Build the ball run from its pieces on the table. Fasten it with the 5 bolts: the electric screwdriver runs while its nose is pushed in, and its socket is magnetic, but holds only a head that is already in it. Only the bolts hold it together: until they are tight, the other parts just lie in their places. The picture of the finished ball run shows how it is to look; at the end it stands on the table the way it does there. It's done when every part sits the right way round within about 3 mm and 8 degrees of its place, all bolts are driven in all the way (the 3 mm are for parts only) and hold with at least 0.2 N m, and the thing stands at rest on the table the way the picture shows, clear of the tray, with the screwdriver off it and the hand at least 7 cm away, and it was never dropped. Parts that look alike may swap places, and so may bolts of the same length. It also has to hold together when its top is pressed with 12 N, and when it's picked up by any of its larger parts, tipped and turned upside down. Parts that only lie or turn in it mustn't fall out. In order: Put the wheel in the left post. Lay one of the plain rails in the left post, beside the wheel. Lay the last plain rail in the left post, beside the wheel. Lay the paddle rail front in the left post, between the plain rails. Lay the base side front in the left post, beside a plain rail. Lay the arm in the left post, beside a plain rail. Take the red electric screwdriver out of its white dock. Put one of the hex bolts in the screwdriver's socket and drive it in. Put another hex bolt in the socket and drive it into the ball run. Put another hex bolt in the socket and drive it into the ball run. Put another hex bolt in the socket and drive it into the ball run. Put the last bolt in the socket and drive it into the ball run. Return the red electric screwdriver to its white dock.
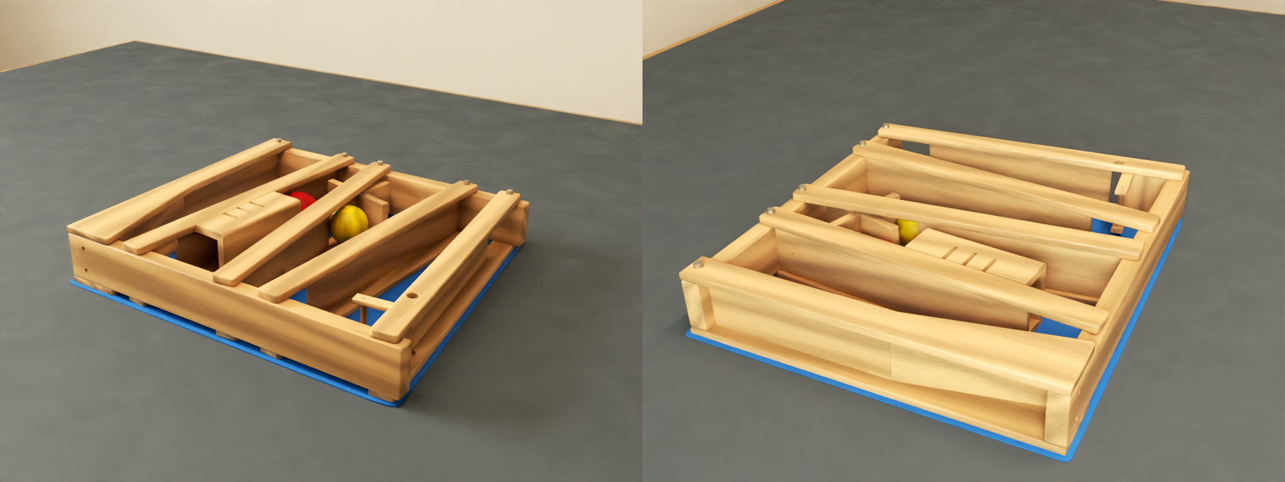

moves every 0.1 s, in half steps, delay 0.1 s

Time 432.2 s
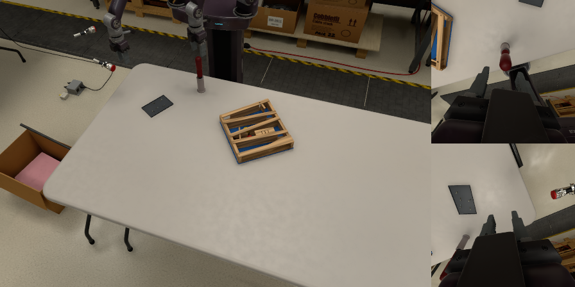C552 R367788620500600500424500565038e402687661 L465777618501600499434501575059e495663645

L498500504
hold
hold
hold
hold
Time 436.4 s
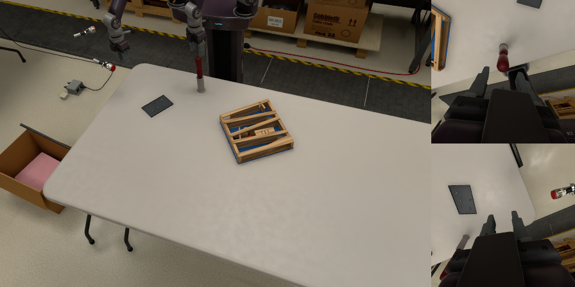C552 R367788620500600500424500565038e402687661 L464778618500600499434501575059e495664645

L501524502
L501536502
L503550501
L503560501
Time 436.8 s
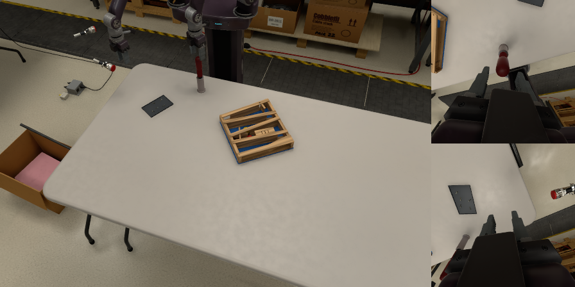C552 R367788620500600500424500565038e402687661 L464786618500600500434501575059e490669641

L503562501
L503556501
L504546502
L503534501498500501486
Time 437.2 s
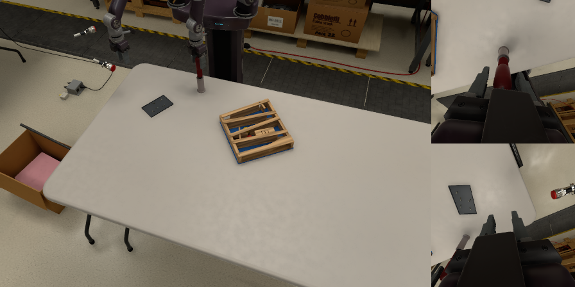C552 R367788620500600500424500565038e402687661 L464799618501600500434501575059e484677636

L503520501
L504510502
L502504503
L501502502
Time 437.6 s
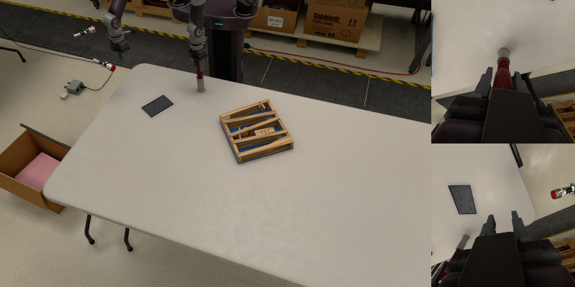C552 R367788620500600500424500565038e402687661 L464802618500600499434501575045e483680635

hold
L503500501
L503500501500500500460
L503500501500500500460
L501498502500500500460
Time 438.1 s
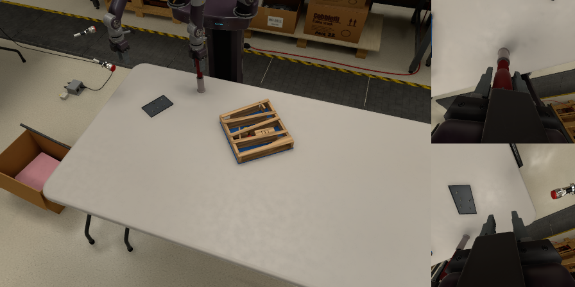C552 R367788620500600500424500565038e402687661 L464803618501600499434501575045e483680635

hold
hold
L503498501501500502490
L503498501501500502490
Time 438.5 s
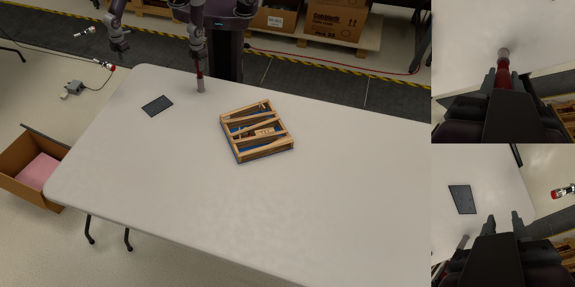C552 R367788620500600500424500565038e402687661 L464803618500600500434500575034e483680634

L503500501500500500490
hold
hold
hold
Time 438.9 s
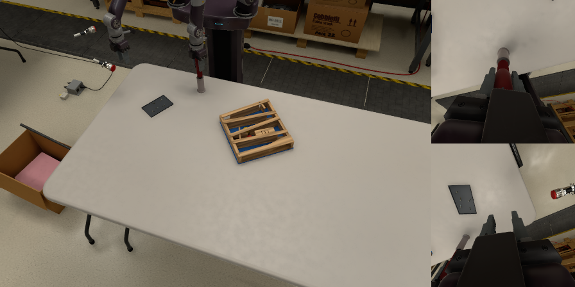C552 R367788620500600500424500565038e402687661 L464803618500600500434501575034e483680634

hold
hold
hold
hold
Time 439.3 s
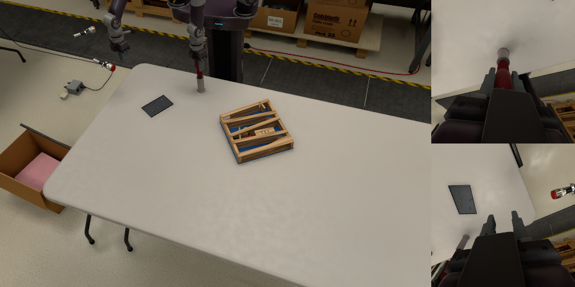C552 R367788620500600500424500565038e402687661 L464803618500600500434500575034e483680634

hold
hold
hold
hold
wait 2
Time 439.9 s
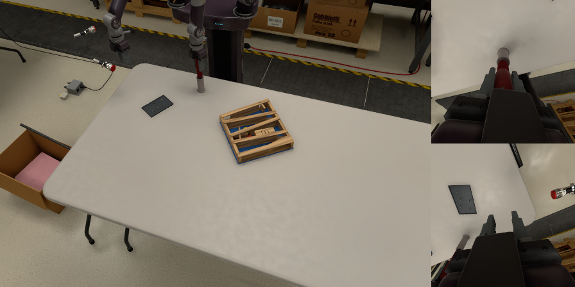C552 R367788620500600500424500565038e402687661 L464803618500600500434500575034e483680634

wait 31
R504500499 L503498501
R509506496 L503496501
R519514492 L503490501
R531526484 L503476501
R542540479500502500494 L501464502
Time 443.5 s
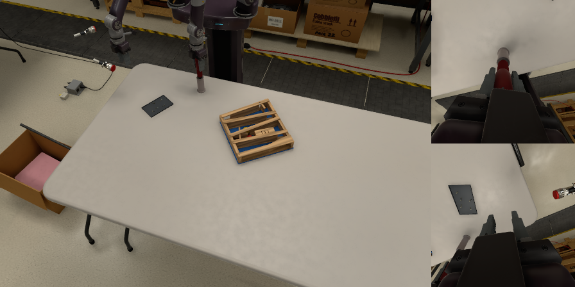C552 R370791618500600500424500565038e403689659 L464802618500600500434500575034e484678635

R552552473 L502448503
R558560468498500501483 L501436502
R563564465 L501428502
R565562464498500501492 L503426501
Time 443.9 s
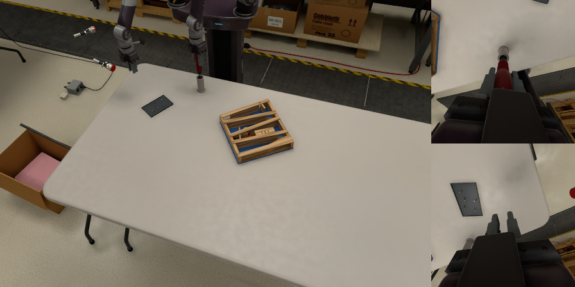C552 R381803612500600501424499565019e407697651 L464790618500600500434500575034e490670641

R563562465 L503434501
R563564465497502499500 L501444502
R563564465 L501458502
R559562466 L501474502
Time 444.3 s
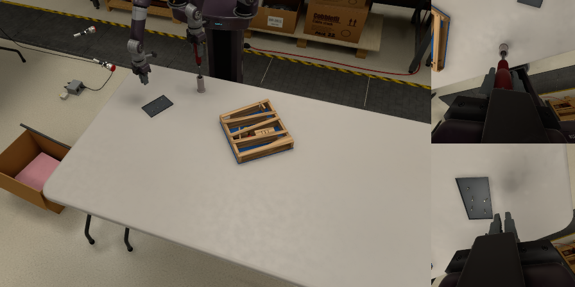C552 R394818604500600501425499566011e413708643 L464777618500600500434500575034e496663646

R552554470 L501486502
R545544477497502499503
R532528486
R519516492 L501498502
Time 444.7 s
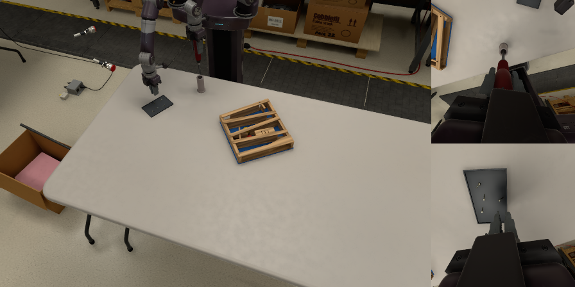C552 R405829598500600501425499567014e418716638 L464775618500600500434500575034e496662646

R509506496500500500495
R503500498
R503500501
hold
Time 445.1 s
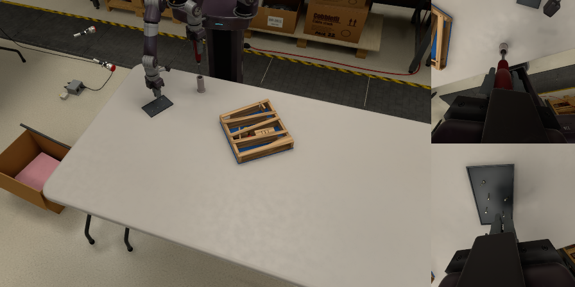C552 R406831597500600501426499567008e418718637 L464775618500600500434500575034e496662646

hold
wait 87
R501500502
R501506502
R500516500
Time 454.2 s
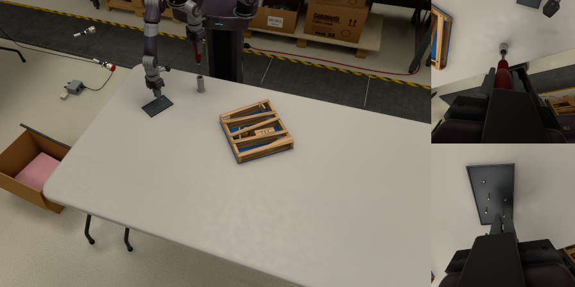C552 R406831597500600500426500567008e418718637 L464775618500600500434500575034e496662646

R500528500498498501500
R501534502497496499500
R503532501
R501526502
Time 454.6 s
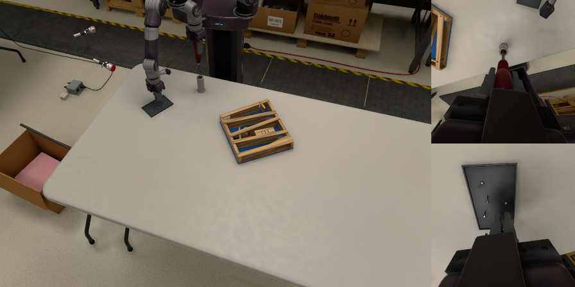C552 R406837597500600500424500566008e418723636 L464775618500600500434500575034e496662646

R501516502
R501506502
hold
R504500502
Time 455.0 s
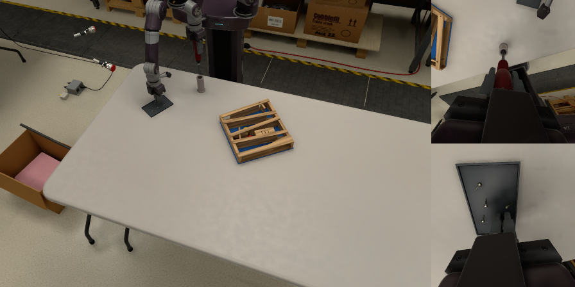C552 R406841596500600499424501565008e418727636 L464775618500600500434500575034e496662646

hold
R502502503
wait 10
R502502503500500500497
hold
hold
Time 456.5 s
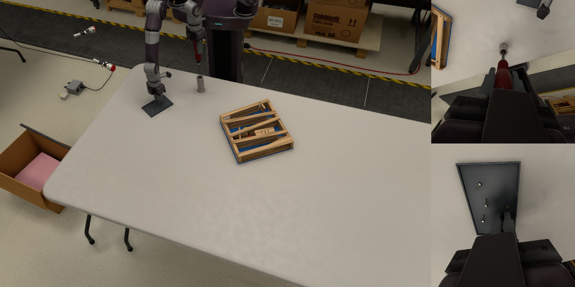C552 R406841597500600499424500565007e418727636 L464775618500600500434500575034e496662646

R502502499500500500500
hold
hold
hold
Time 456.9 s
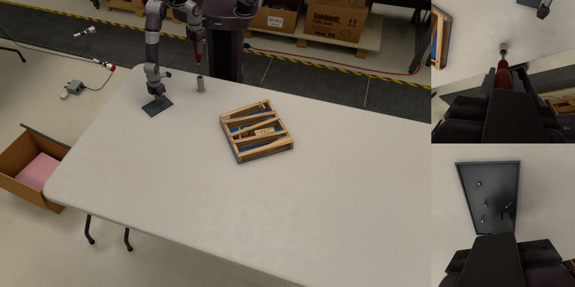C552 R407841597500600500424500565003e418727636 L464775618500600500434500575034e496662646

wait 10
R501500502
R501496502
R503490501
R505476504501502497500
R513464508500506493500
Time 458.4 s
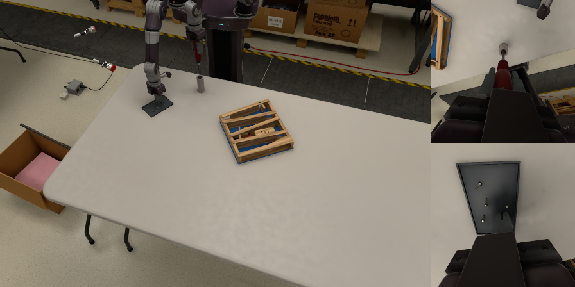C552 R407840597500600500424500565002e418725636 L464775618500600500434500575034e496662646

R526456517500516486500
R541456526501526476500 L503498505501500502500
R559462528499538462500 L505506511507496503500
R570468523498546453500 L507514522513492508500
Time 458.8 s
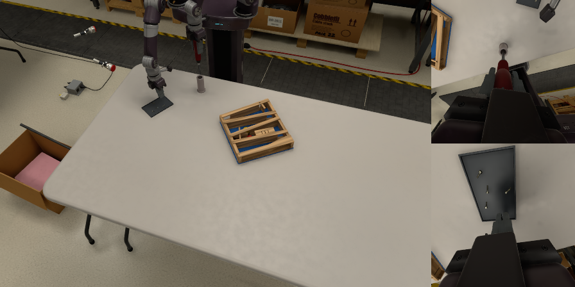C552 R414831600514599499436510576002e417716640 L464775619499600501434499575034e496663646

R566474509492552448500 L506526534524486518500
R555482492486556450500e482516538 L502534539531480528500
R538488474479558451500 L494540531533472538500e511530452
R520492465476556456500 L488538511528464546500
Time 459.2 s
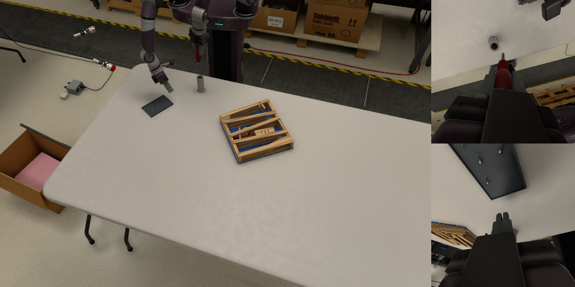C552 R427827601544587479478533592002e414718647 L464782626483597518428475564034e499668639

R502498460476554463500 L482532476517458551500
R492506467479546473500 L482528447504456550500
R489502476483534482500 L494520422494454545500
R491500487488522489500 L504514408487454538500
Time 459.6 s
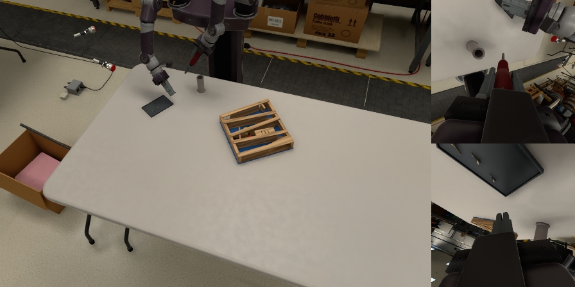C552 R427827593550570449520547586002e412725652 L460790619443581516428442537034e505679628

R496500493 L512510410484460530500
R498500497497504499500 L515508425484468520500
L512504446487476513500
L508500468491484508500
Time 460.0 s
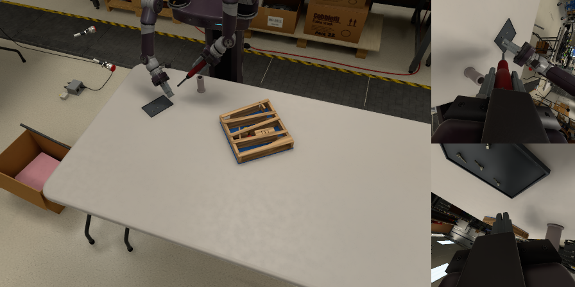C552 R426827591548566443528550582002e412727653 L462793601427568491432431524034e511687625

L504498485
hold
L502496499
hold
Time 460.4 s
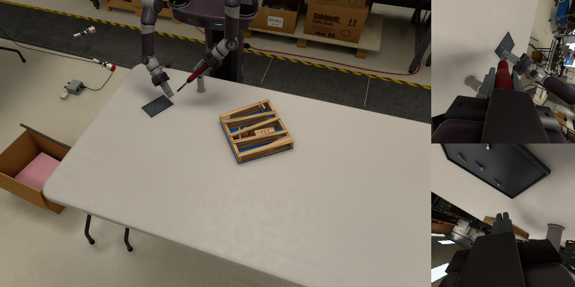C552 R426827591548566443528550582002e412727653 L463793597427566485432430523034e512688624

hold
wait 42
R506494501
R518482502
R528472503
